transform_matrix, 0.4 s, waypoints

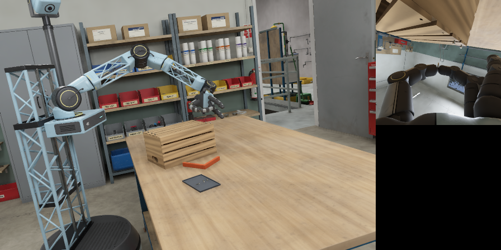R 781 -8 989, -18 -93 -31, 98 -14 -16, 0, tips 0 -13 158, 30 115 165, 0 9 160, -30 115 165. Base. Camera 860 -1593 1250, -10 97 -20, 99 7 -13
matrix: -0.112 0.977 -0.181 0.781 0.331 -0.136 -0.934 -0.008 -0.937 -0.165 -0.308 0.989; gripper: 0.000; thumb: 0.000 -0.013 0.158; index: 0.030 0.115 0.165; middle: 0.000 0.009 0.160; ring: -0.030 0.115 0.165
base: 0.000 0.000 0.000

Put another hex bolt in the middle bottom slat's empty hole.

matrix: -0.035 0.980 -0.194 0.780 0.128 -0.188 -0.974 0.027 -0.991 -0.058 -0.119 0.944; thumb: 0.000 -0.012 0.157; middle: 0.000 0.007 0.160
